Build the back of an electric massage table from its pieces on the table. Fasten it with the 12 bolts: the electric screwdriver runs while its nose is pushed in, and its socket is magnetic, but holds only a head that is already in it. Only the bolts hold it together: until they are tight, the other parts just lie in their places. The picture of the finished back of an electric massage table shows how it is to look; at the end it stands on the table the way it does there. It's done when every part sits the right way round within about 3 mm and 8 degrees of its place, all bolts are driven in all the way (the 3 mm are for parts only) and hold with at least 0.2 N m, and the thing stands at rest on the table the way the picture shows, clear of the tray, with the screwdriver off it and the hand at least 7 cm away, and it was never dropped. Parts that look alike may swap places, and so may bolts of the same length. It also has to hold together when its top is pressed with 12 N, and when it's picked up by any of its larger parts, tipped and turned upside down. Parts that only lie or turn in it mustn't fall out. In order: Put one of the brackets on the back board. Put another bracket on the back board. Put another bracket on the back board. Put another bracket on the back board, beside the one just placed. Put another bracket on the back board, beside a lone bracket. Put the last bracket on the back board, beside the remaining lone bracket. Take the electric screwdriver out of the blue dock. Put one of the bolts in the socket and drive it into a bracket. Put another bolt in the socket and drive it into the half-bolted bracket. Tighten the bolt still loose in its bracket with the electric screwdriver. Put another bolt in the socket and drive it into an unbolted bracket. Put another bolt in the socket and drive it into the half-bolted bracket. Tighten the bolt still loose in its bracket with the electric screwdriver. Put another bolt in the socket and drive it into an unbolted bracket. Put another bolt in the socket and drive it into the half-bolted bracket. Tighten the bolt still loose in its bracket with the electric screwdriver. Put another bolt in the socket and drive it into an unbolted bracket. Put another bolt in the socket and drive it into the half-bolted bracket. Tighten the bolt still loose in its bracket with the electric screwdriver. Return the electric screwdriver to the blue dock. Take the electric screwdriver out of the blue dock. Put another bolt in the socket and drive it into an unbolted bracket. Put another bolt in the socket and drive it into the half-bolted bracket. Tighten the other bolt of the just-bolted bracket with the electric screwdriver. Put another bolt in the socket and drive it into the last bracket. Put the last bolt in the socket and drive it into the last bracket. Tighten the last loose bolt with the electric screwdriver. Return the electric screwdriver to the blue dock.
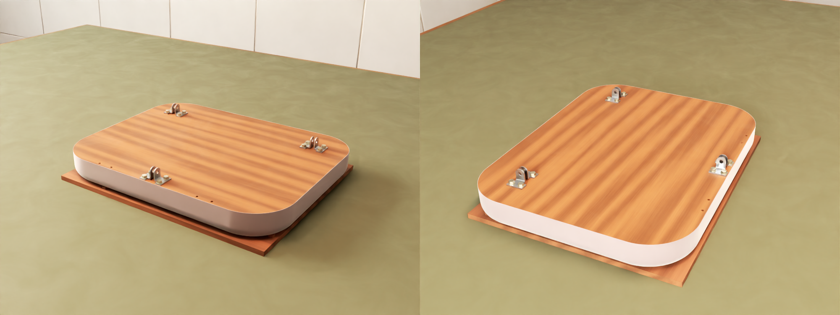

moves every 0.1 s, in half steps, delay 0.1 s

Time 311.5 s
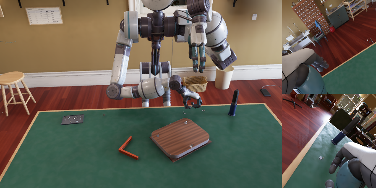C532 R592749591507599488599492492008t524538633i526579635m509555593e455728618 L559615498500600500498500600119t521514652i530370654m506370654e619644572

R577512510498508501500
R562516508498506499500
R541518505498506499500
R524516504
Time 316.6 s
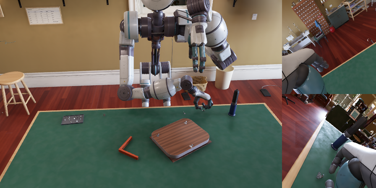C532 R607753593507599487599491487008t524538633i526578635m509555593e470732621 L559615498500600500498500600119t521514652i530370654m506370654e619644572

R510512514502500499500
R510516514
R507518511
R504516507
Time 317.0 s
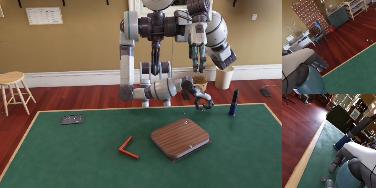C532 R609756595507599488599491487008t524538633i526578635m509555593e471733623 L559615498500600500498500600119t521514652i530370654m506370654e619644572

R501512502
R500508500t500502500i500499500
Rt500505500i500496500
Ri500495500
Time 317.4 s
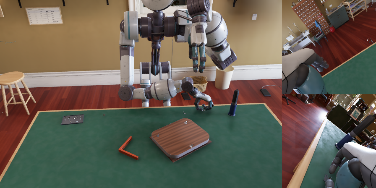C532 R609758596507599488599491487005t524540633i526577635m509555593e471734624 L559615498500600500498500600119t521514652i530370654m506370654e619644572

R500500500t500504500i500495500
Ri500495500
Rt500502500i500495500
Rt500503500i500495500
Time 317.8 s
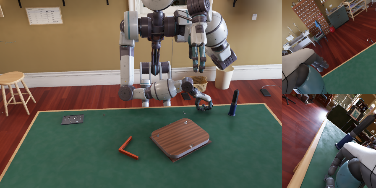C532 R609758596507599488599491487000t524544633i527572635m509555593e471734624 L559615498500600500498500600119t521514652i530370654m506370654e619644572

Rt500504500i500495500
Rt500500499i500499500
Rt501501498i501498498m500500499
Rt501503498i501496497m500499496
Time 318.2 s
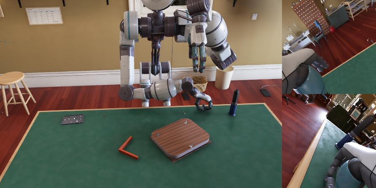C532 R609758596507599488599491487000t524545633i527569636m509555593e471734624 L559615498500600500498500600119t521514652i530370654m506370654e619644572

hold
Rt500504499m500500496
Rm500500496
Ri501496498m500500496
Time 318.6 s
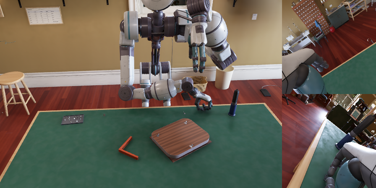C532 R609758596507599488599491487000t524544633i527569636m509554587e471734624 L559615498500600500498500600119t521514652i530370654m506370654e619644572

Rm500500496
Rm500500496
R500496500m500500496
R499492498m500500496
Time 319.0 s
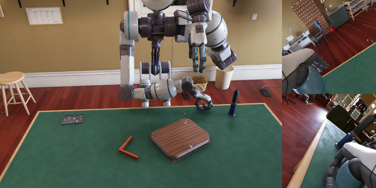C532 R609758596507599488599491487000t524545633i528569636m509554583e471734624 L559615498500600500498500600119t521514652i530370654m506370654e619644572

R494482493501504502500m500501497
R486474485501508504500
R474464472501516504500m500501499
R459460457502522506500
